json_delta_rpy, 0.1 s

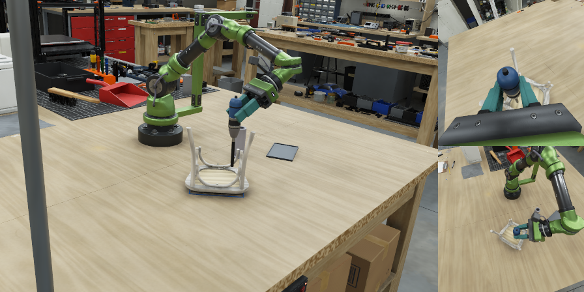R 454 -112 237, -26 -76 -60, -95 32 0, 35. Camera 1208 -1032 596, -62 70 -36, 73 68 6

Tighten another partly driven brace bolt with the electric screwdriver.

{"arm": {"position": {"x": 0.8, "y": 10.9, "z": -3.8}, "rotation": {"roll": 0.0, "pitch": 0.0, "yaw": -0.2}, "grip": 0.27}}
